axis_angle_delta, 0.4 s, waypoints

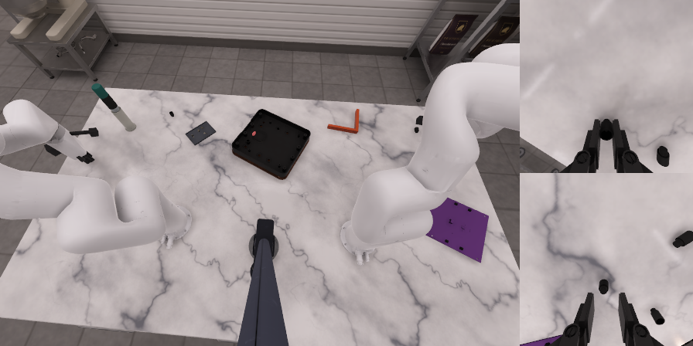R 419 -622 67, 0 0 -100, 70 -71 0, 32. L 287 743 37, 0 0 -100, -70 -71 0, 15. Camera -98 5 787, 44 4 -90, 8 -100 0

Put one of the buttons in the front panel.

right rotation: 0.94 -0.27 0.20 0.1
left position: 0.2 -0.8 6.4; gripper: 0.0
